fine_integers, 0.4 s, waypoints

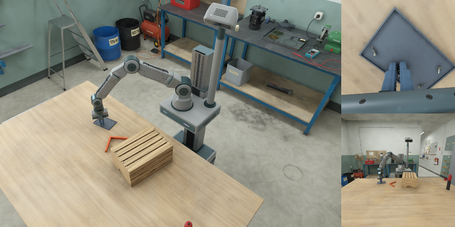R 511 -384 15, 0 0 -100, -85 52 0, 6. Base. Camera 1187 840 1351, -56 -47 -68, -66 75 2
51071,-38441,1506,15337,-27390,-68,595,0,0,0

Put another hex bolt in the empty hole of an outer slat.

51167,-37030,5506,15274,-27417,-77,0,4,3,0
